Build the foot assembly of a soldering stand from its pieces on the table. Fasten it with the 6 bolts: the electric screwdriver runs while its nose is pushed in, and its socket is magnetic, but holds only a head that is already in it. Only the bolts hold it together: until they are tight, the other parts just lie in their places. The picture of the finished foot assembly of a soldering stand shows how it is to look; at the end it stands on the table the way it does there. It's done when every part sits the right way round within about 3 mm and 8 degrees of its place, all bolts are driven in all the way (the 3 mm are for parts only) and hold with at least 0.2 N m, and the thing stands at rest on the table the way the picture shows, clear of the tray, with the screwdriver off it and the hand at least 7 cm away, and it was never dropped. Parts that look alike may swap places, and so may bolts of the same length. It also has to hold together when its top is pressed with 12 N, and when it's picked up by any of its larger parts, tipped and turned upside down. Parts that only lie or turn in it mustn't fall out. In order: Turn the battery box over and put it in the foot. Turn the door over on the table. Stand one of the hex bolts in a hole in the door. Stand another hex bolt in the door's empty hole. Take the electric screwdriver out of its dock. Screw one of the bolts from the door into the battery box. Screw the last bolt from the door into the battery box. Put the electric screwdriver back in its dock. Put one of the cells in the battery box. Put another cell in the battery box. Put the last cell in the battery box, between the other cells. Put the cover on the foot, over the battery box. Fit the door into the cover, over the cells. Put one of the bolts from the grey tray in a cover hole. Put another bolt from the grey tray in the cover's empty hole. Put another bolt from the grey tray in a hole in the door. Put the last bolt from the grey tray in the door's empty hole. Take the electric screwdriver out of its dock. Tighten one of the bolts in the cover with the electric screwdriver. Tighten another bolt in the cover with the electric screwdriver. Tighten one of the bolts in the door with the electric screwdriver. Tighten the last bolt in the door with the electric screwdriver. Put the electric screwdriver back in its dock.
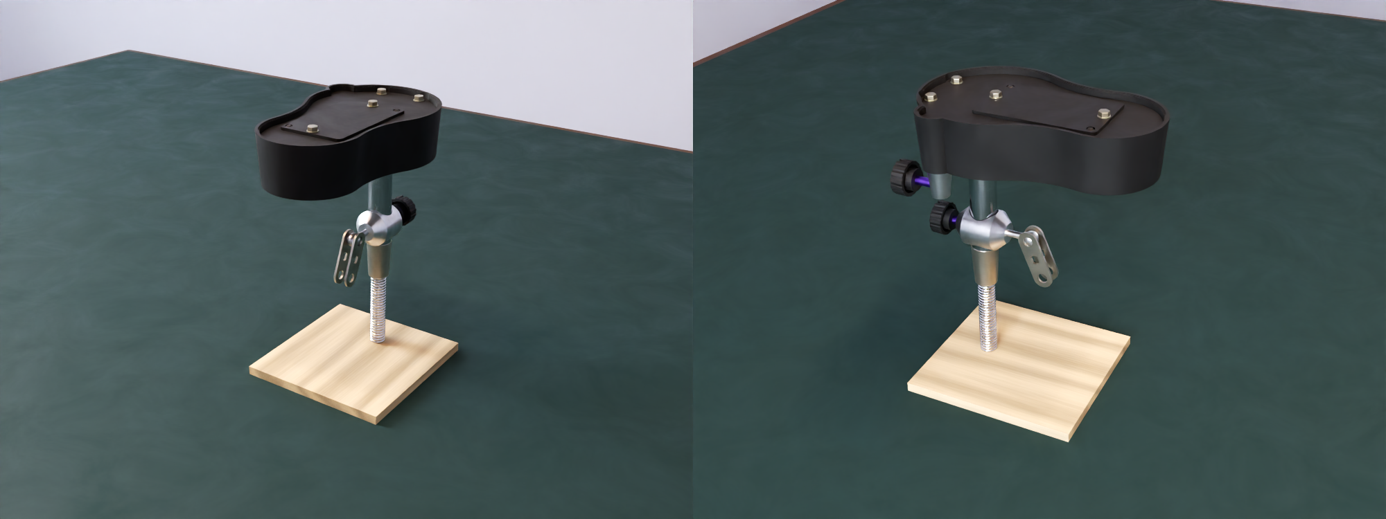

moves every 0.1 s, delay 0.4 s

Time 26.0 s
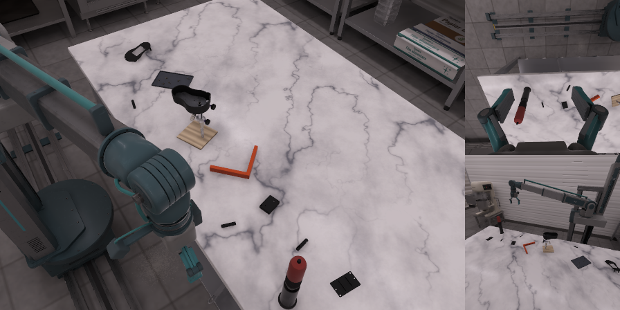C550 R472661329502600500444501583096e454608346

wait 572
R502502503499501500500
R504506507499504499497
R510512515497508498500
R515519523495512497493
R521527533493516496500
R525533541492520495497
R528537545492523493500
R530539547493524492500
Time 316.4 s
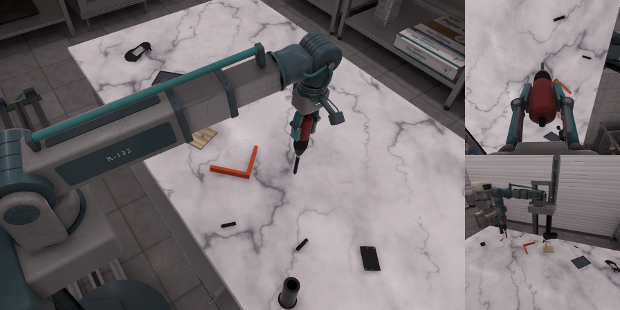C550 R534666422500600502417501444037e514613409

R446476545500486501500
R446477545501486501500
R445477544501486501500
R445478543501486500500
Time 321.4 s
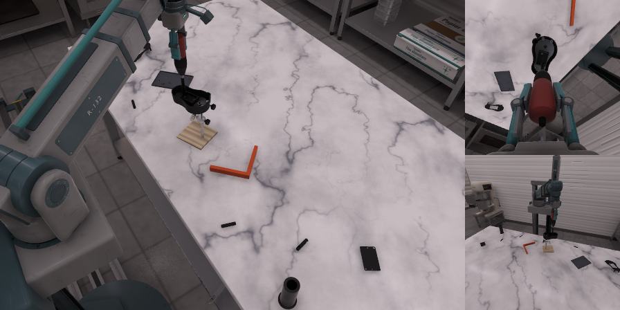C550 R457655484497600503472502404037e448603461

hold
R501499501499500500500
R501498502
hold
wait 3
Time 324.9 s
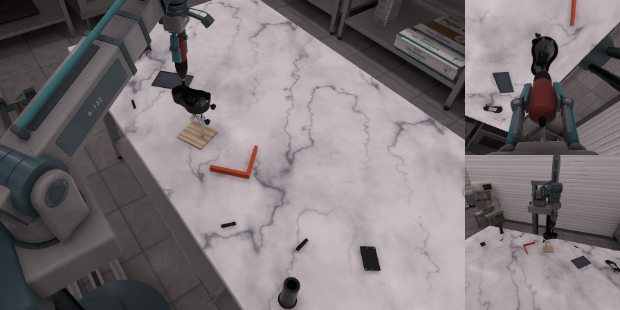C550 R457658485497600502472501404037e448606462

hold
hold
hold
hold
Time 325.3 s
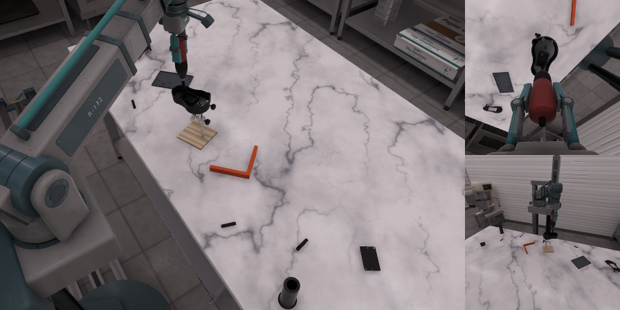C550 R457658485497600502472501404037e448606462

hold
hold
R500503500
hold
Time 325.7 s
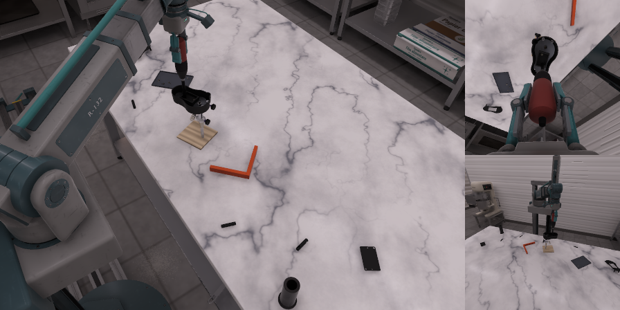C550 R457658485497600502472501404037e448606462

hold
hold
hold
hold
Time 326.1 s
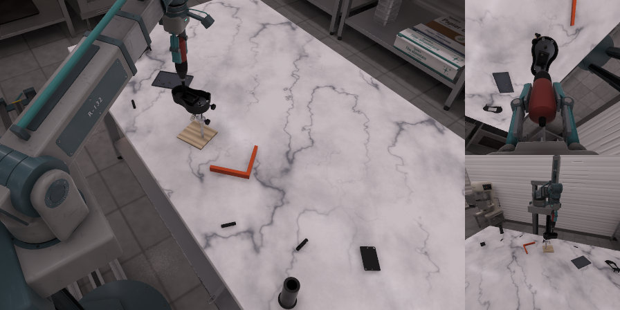C550 R457658485497600502472501404037e448606462

hold
R500503500
hold
hold
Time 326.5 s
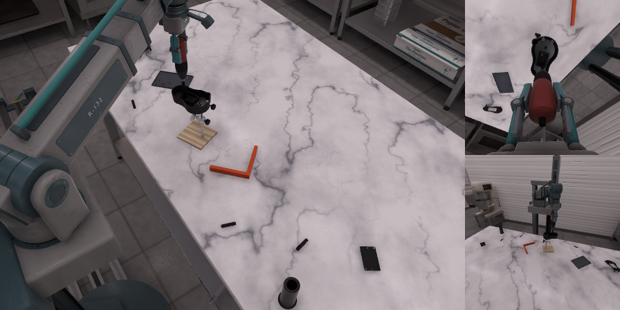C550 R457659485497600502472501404037e448606462

hold
hold
hold
hold
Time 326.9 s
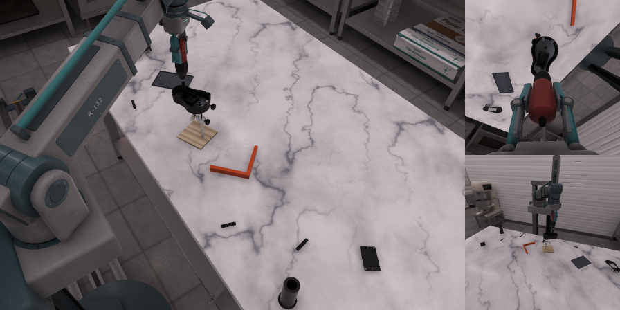C550 R457659485497600502472501404037e448606462

R500503500
hold
hold
hold
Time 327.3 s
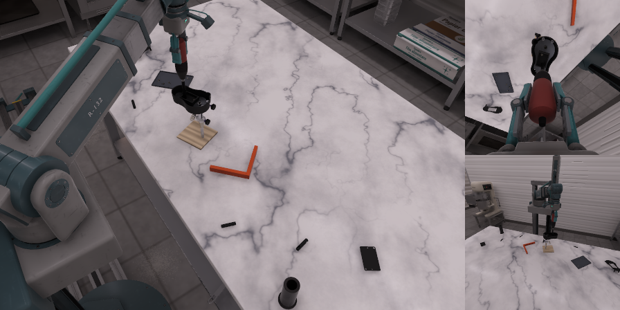C550 R457659485497600502472501404037e448607462

hold
hold
hold
hold
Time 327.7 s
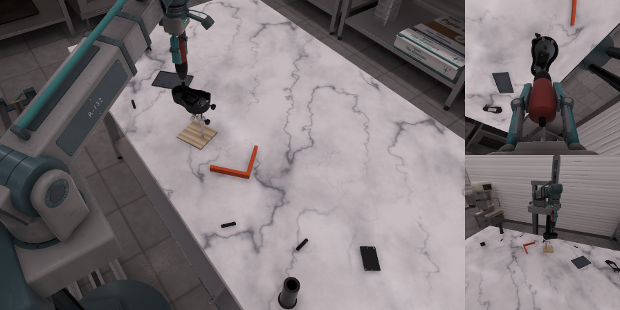C550 R457659485497600502472501404037e448607462

hold
hold
hold
hold
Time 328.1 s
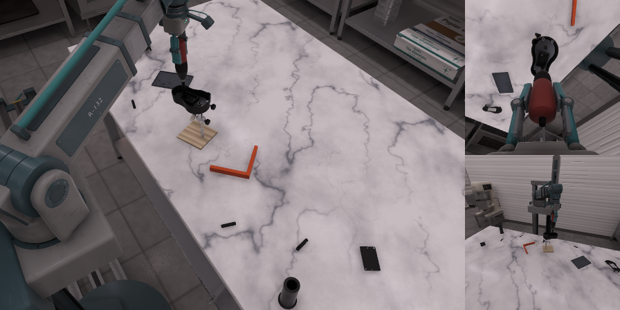C550 R457659485497600502473501404037e448607462

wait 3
R500503500
hold
hold
R500502500
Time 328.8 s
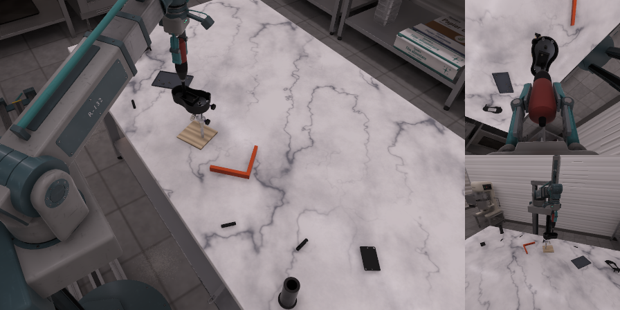C550 R457659485497600502472501404037e448607462

hold
hold
hold
R500503500
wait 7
R501502500
R501501499
R501499499
R500498499
R500497499
hold
hold
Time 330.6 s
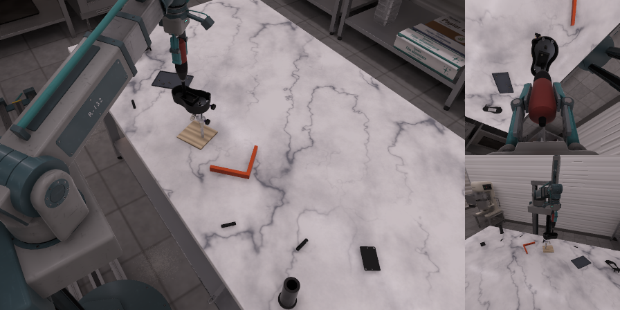C550 R457659485497600502472501404037e448607462

hold
hold
hold
hold
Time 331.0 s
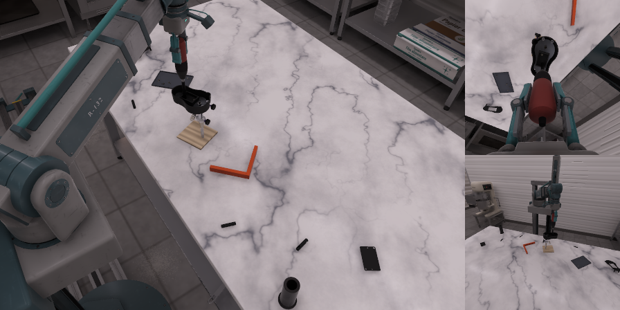C550 R457659485497600502472501404037e448606462

hold
R500500500
R500501500
R500502500
R500503500
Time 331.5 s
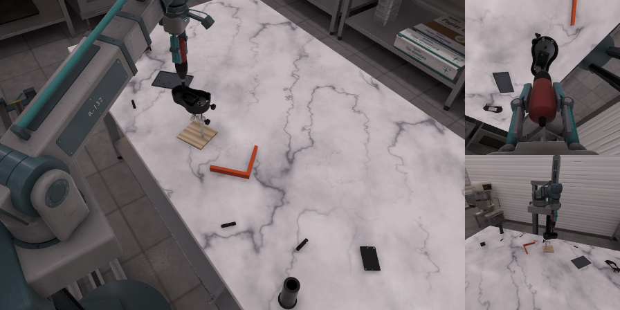C550 R457659485497600502472501404037e448606462

hold
hold
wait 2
R500503500
hold
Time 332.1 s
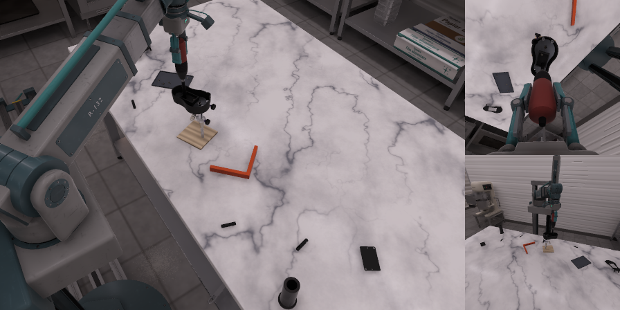C550 R457659485497600502472501404037e448607462

hold
hold
hold
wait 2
R500503500
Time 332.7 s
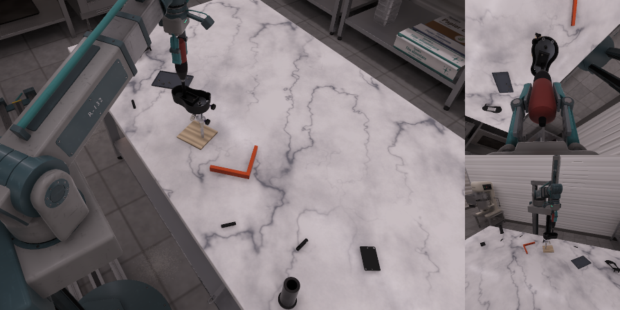C550 R457659485497600502472501404037e448607462

hold
hold
hold
hold
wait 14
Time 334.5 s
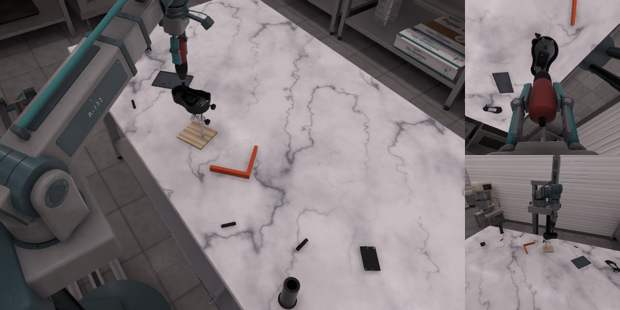C550 R457659485497600502472501404037e448607462

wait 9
R500500499
R500498499
R501494499
R501489499
R501484500
R500477500
R501476500
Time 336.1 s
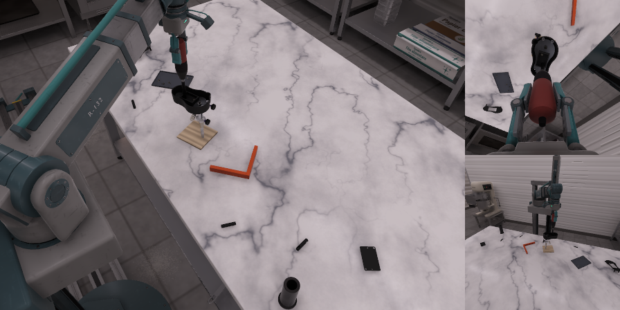C550 R457659485497600502472501404037e448606462

R502476499
R506479491500502500500
R510482482500504500500
R516487468500506500500
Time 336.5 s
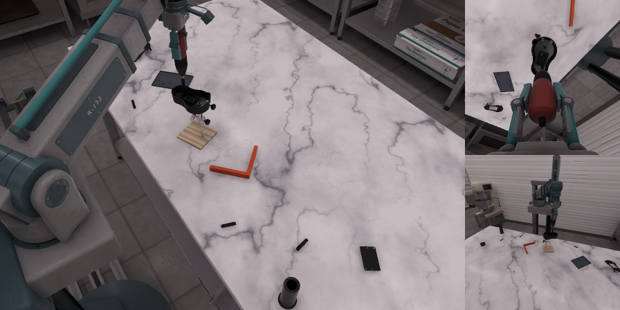C550 R457653485497600502472501404037e448602462

R522491456500508500500
R527496446500510500500
R530498439500512500500
R531499435500514500500
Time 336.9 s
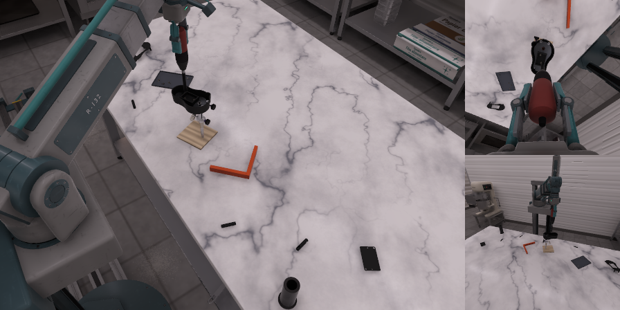C550 R460648481497600502469501405037e450597459

R532500433500514500500
R532501434499515499500
R531501435499515499500
R531502437499516499500
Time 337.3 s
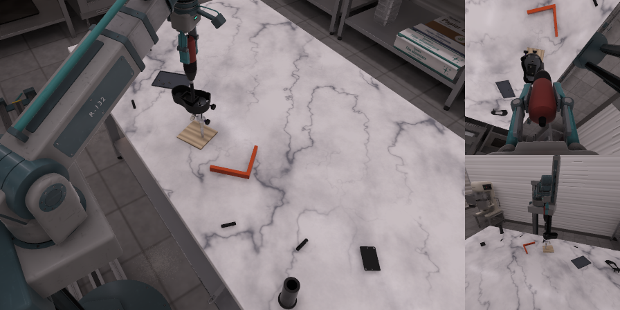C550 R469647463497600503458501409037e457597443

R532504438500517500500
R533507437500517500500
R533510436499518500500
R532512435499518499500
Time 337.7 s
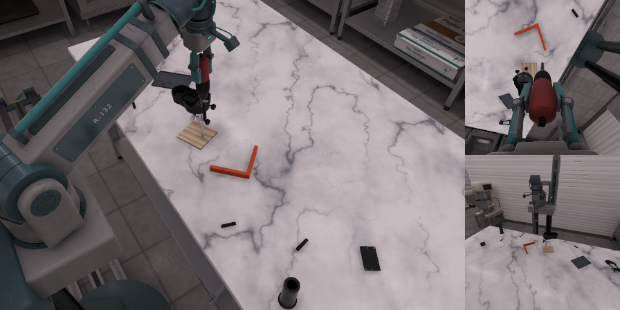C550 R478647443498600503444501417037e463598425

R531513435499518499500
R530513436499518499500
R530513436499518500500
R531512436499519500500
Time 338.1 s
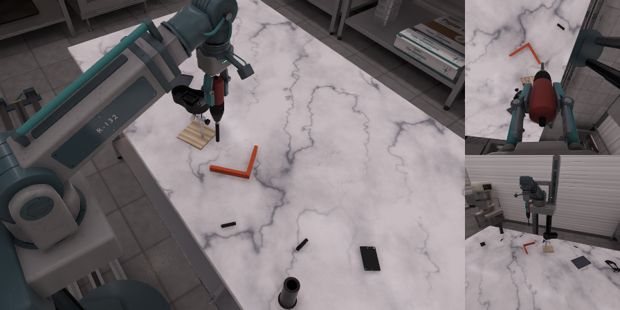C550 R488650424498600503430501429037e470601409

R532512435499519500500
R532512434500519499500
R533512434500518499500
R533511435499518499500
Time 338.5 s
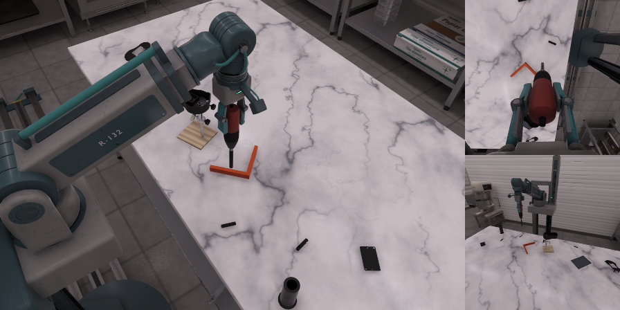C550 R498655404499600503417501444037e477605393

R533511436499517500500
R532510437499517500500
R532511437499517500500
R532511436499516499500
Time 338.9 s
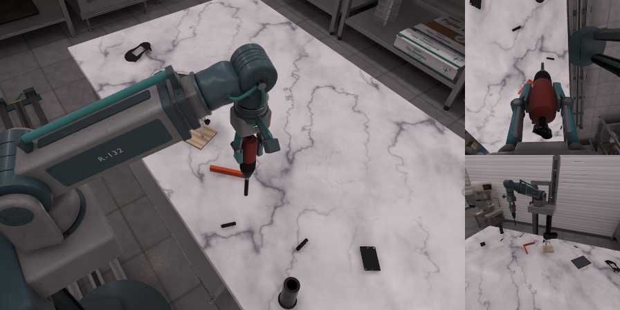C550 R507659384500600504408501461037e484608377

R533511436499516499500
R533512436499515499500
R531512437499514500500
R528513444499512500500
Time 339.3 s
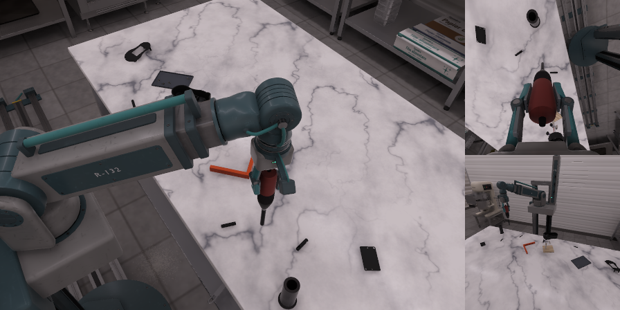C550 R517662365500600504402501478037e493610362

R523513454499510500500
R517511467500507500500
R511508479
R506505488500502500500
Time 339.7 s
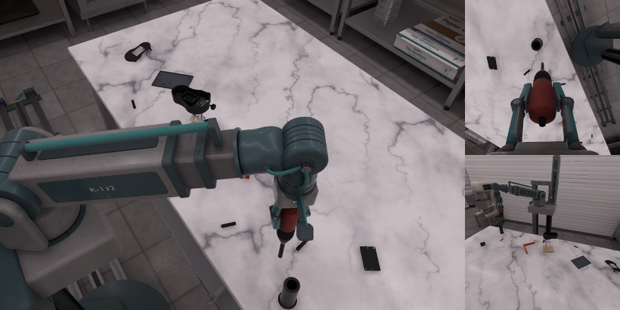C550 R527667344501600503400501494037e502613347

hold
hold
hold
hold
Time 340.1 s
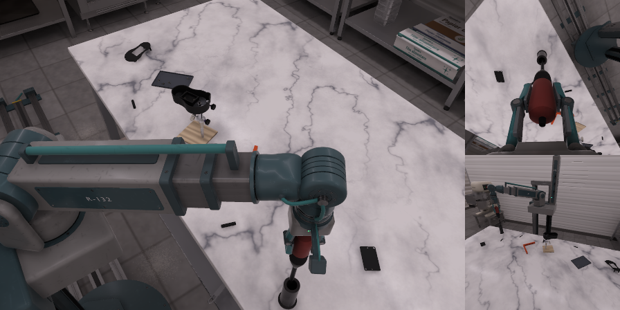C550 R531670337501600503400501499037e506616340

R500499500
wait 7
R500500500
R500502500
R500507500
R500513500
R500521500
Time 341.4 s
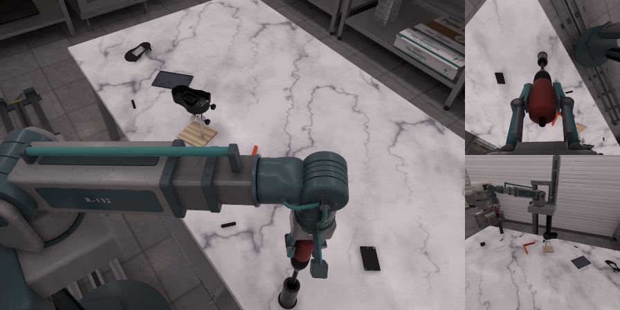C550 R531670337501600503400501499037e506616339

R499529499
R499535499
R499539499
R500540500
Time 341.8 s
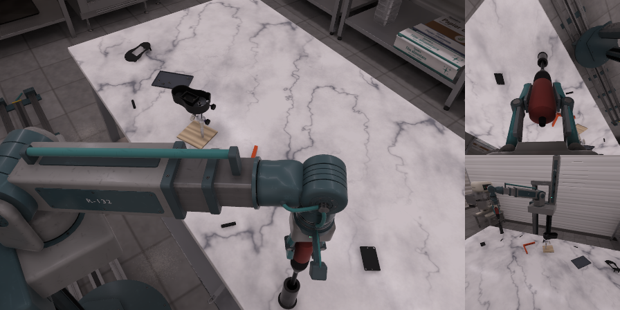C550 R531675337501600503400501499037e506619339

R500538500
R500531500
R499521500
R499512500
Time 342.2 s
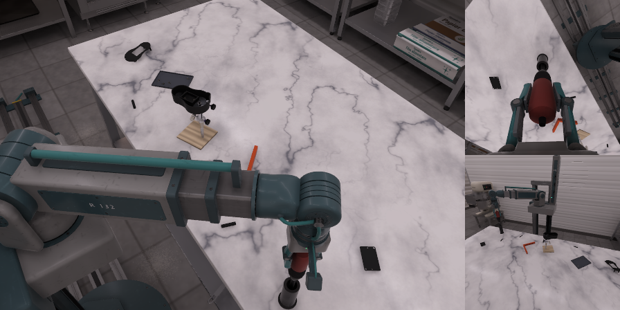C550 R531685336501600503400501499037e506629339

hold
hold
hold
hold
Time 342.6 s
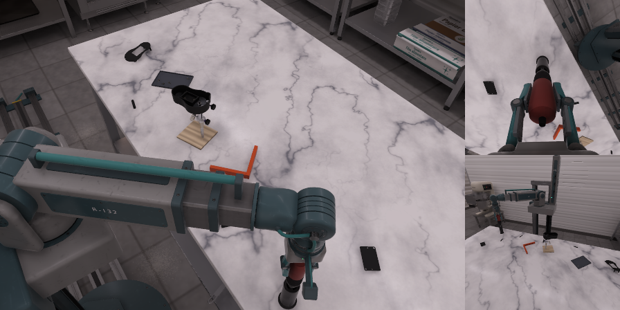C550 R531694336501600503400501499037e506635339

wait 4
R500501500
R500504500
R500507500
R500508500
R500507500
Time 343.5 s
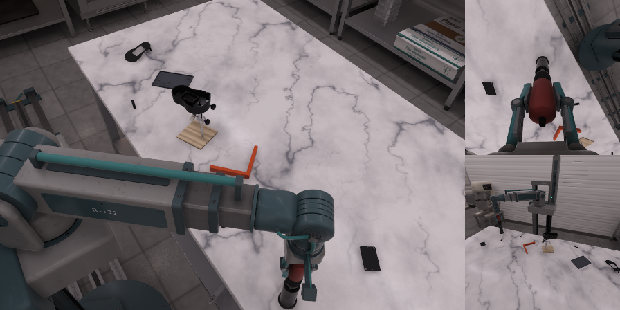C550 R531695336501600503400501499037e506636339

hold
hold
R500499500500500500500
hold
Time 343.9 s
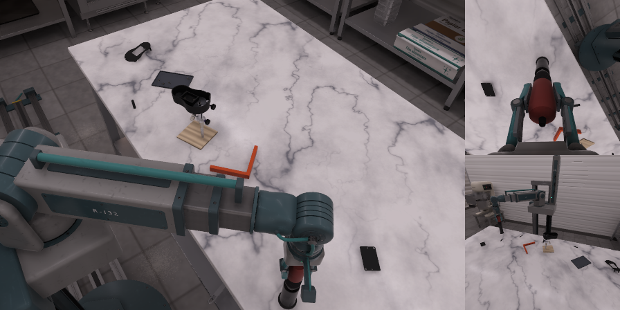C550 R531697337501600503400501499037e506638339

hold
hold
hold
hold
R500500500500500500525
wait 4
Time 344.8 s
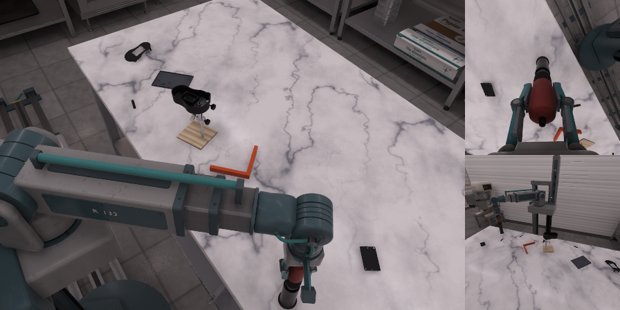C550 R531697337501600504400501499038e506638339

hold
hold
hold
hold
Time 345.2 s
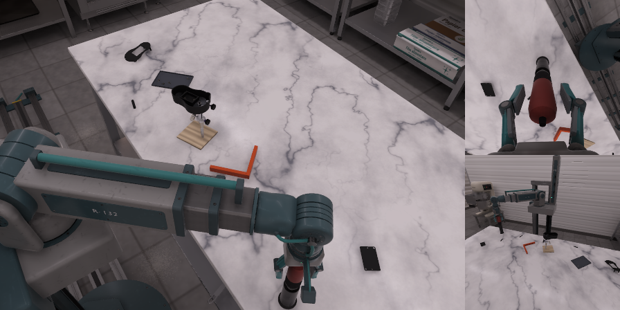C550 R531697337501600504400501499062e506638339

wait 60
R500497500
R500492500
R500484500
R500474500
R500466500
R499462501
R499461500
R500461500
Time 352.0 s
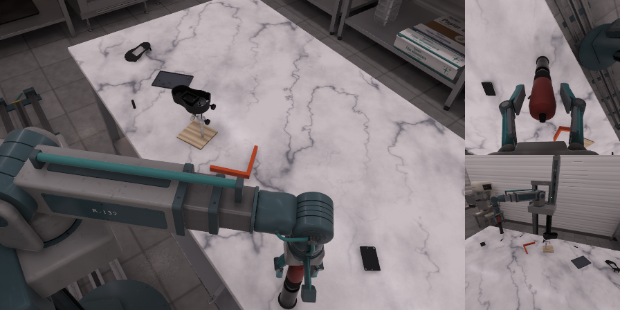C550 R531694337501600504400501499062e506635339

R500463500
R500466499
R500474500
R500484500
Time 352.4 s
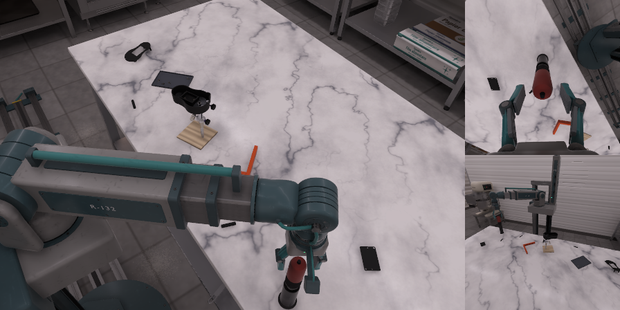C550 R531683337501600503400501499062e506626339

hold
hold
hold
hold
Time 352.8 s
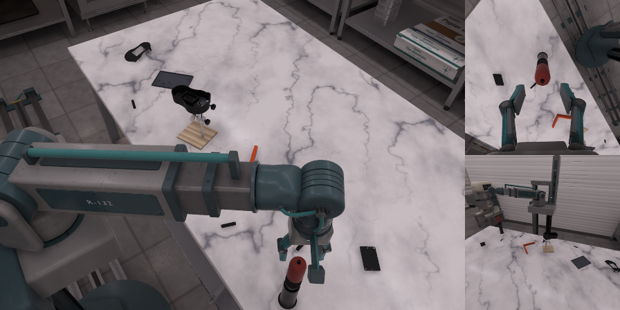C550 R531673337501600504400501499062e506618339

hold
B500502500
B500510500
R500500500 B500523500
B501537501
B501548501
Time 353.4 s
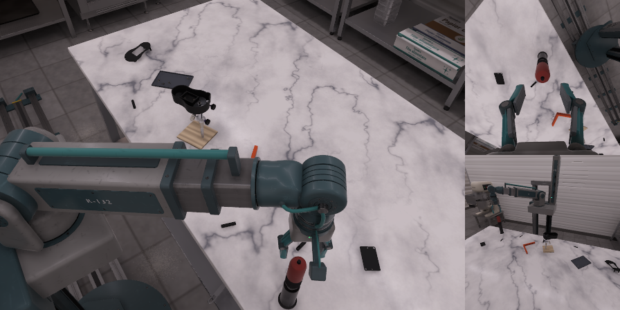C550 R531672337501600504400501499062e506618339

B500557501
B500563500
B500565500
B500564501
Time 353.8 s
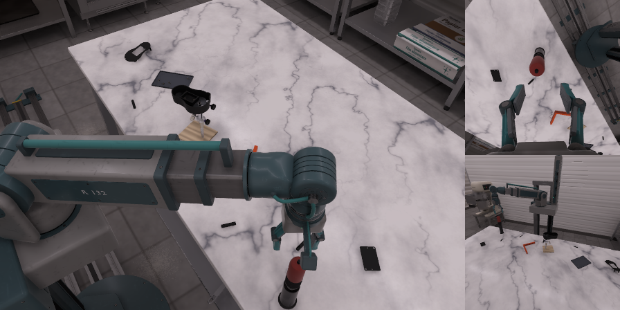C550 R525672346501600504400501499062e499618350

B500560501
B500553501
B501543500
B501531500
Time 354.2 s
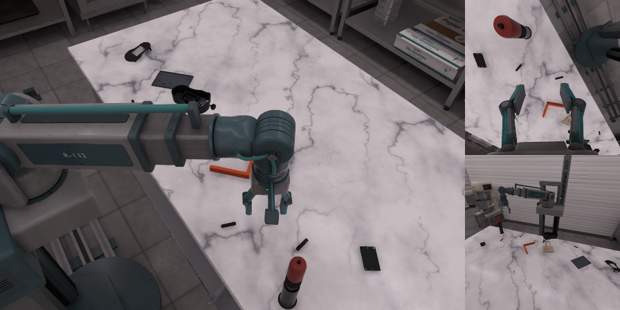C550 R511672368501600503400501499062e484618373

B500517500
hold
hold
hold
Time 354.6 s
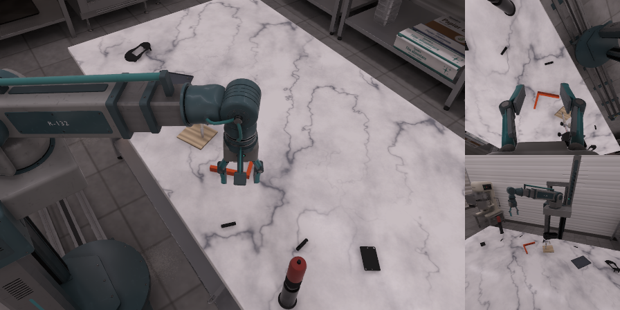C550 R499672386501600503400501499062e473618389

hold
hold
hold
hold
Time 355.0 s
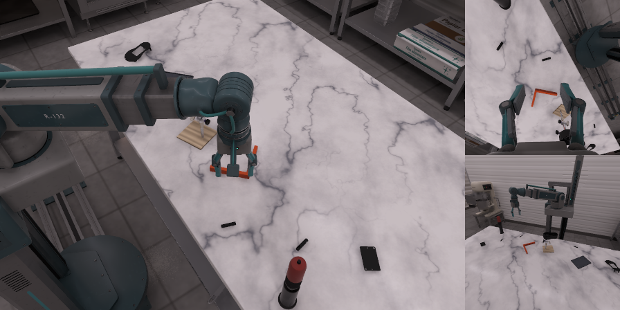C550 R498672387501600504400501499062e473618390

hold
hold
hold
hold
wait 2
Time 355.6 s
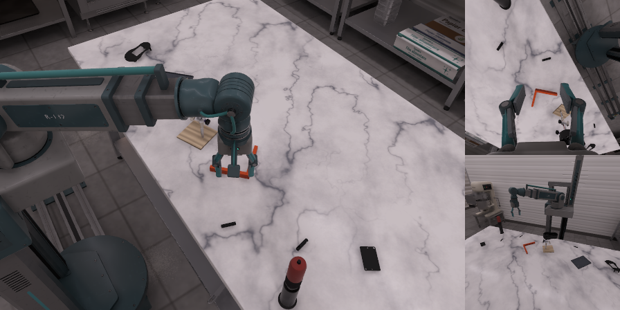C550 R498672387501600504400501499062e472618390

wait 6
R500501500500502500503
R500504500500506500503
R500509500500514500494
R499516500500523501500
R499523500500533501490
R498528500500542501500
R498532501500548501496
R497533501500551501500
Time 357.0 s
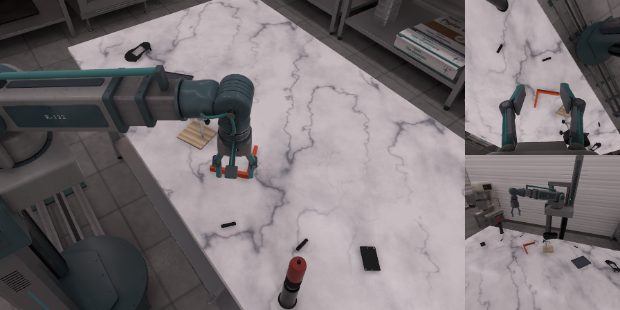C550 R498674387501600503401501510057e472620390

R497534501499552501495
R497534501499552501500
R497535501499552500496
R497535501500552500500
